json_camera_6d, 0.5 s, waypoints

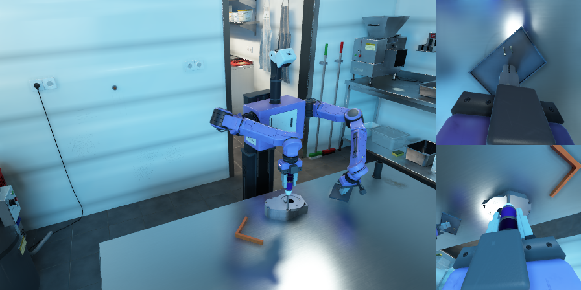R 323 176 1341, 6 90 43, -97 14 -17, 35. L 674 250 1592, -2 64 77, 99 -12 13, 2. Base. Camera 964, -5 -90 -43
{"right": {"position": [0.323, 0.176, 1.341], "rotation": [0.217, 0.414, -0.884, -0.975, 0.145, -0.171], "gripper": 0.035}, "left": {"position": [0.674, 0.250, 1.592], "rotation": [-0.169, -0.758, 0.630, 0.985, -0.115, 0.126], "gripper": 0.002}, "base": [0.000, 0.000, 0.000]}

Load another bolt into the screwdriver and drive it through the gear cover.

{"right": {"position": [0.324, 0.177, 1.343], "rotation": [0.217, 0.414, -0.884, -0.975, 0.142, -0.172], "gripper": 0.025}, "left": {"position": [0.674, 0.250, 1.593], "rotation": [-0.168, -0.759, 0.629, 0.985, -0.115, 0.125], "gripper": 0.000}, "base": [0.000, 0.000, 0.000]}
